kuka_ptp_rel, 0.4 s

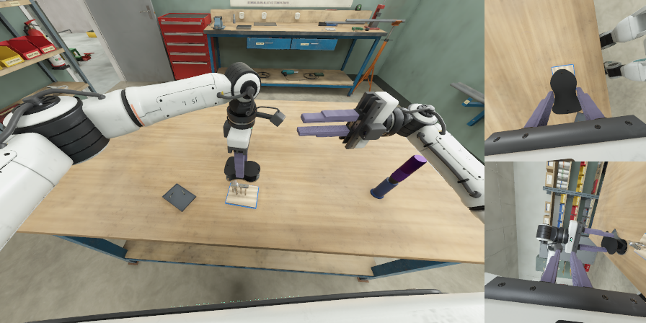R joints 31 54 -21 93 -34 75 15, 450 -171 363, 1 100 0, 1 0 -100, 26. L joints 88 5 -86 76 -93 93 -33, 478 -25 191, 0 0 -100, -97 24 0, 58. Torso joints 383. Base. Head -4 49. Camera 148 -5 590, 66 -4 -75, -6 -100 0

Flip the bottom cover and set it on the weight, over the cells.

R: PTP_REL {A1 -0.04, A2 0.01, A3 0.04, A4 -0.04, A5 0.04, A6 0.05, A7 -0.05}
L: PTP_REL {A1 -1.27, A2 -0.43, A3 -0.80, A4 -1.14, A5 -0.76, A6 -1.34, A7 -1.10}
L: GRIP(52.4)
